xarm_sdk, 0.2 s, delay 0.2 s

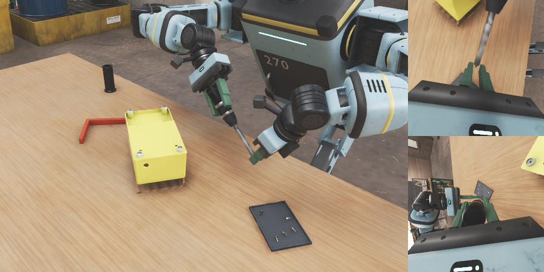R 513 75 224, 34 74 -58, 18 -66 -73, 33. L 507 192 130, 0 -56 -83, -100 -1 0, 15. Base. Camera 1160 668 656, -61 -61 -51, -71 70 0
right.set_servo_cartesian([513.4, 74.8, 224.3, -128.6, -20.8, -8.8])
right.set_gripper_position(255)
left.set_servo_cartesian([507.0, 191.9, 129.8, 179.8, -33.9, -89.5])
left.set_gripper_position(114)
base.move(0.0, 0.0, 0.0)

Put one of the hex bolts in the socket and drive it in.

right.set_servo_cartesian([523.7, 53.0, 240.3, -133.0, -22.0, -7.2])
right.set_gripper_position(2)
left.set_servo_cartesian([520.4, 185.6, 131.0, 179.8, -33.9, -89.6])
base.move(0.0, 0.1, 0.0)
